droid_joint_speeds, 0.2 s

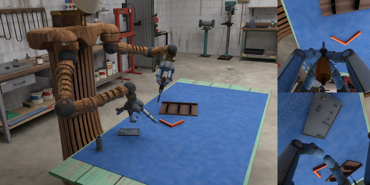R joints 57 65 -100 125 75 -78 -26, 501 -74 106, -7 38 -92, -6 92 38, 6, tips 0 -13 163, 146 0 158, 0 13 163, -144 0 159. L joints 75 75 -83 121 102 -87 -83, 536 274 264, -6 -46 -88, 61 69 -40, 24, tips 0 21 179, 22 0 178, 0 -23 179, -22 0 178. Torso joints 318. Base. Camera 1338 -1447 866, -48 81 -33, 87 50 -3

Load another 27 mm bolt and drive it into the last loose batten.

[-0.29, 0.28, -0.09, 0.06, -0.10, 0.01, -1.17, 0.97, 0.000, 0.000, 0.000, 0.000, 0.000, 0.000, 0.000, 0.000, 0.000, 0.000, 0.000, 0.000, 0.22, 0.36, -0.06, 0.09, -0.08, -0.07, 1.37, 0.95, 0.000, 0.000, 0.000, 0.000, 0.000, 0.000, 0.000, 0.000, 0.000, 0.000, 0.000, 0.000, -0.017, 0.000, 0.000, 0.00]
